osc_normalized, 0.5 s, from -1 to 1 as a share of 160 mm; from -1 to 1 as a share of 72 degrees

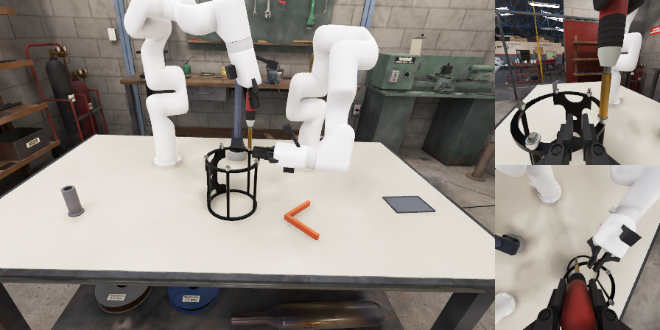R 328 55 367, -8 25 -97, 92 38 2, 31. L 379 90 204, -18 -98 1, -98 18 -1, 12. Camera 1145 40 559, -89 1 -46, 0 100 3

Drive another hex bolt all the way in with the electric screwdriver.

[0.000, 0.001, -0.007, 0.000, 0.000, 0.000, 1.00, 0.000, 0.000, 0.000, 0.000, 0.000, 0.000, 0.73]
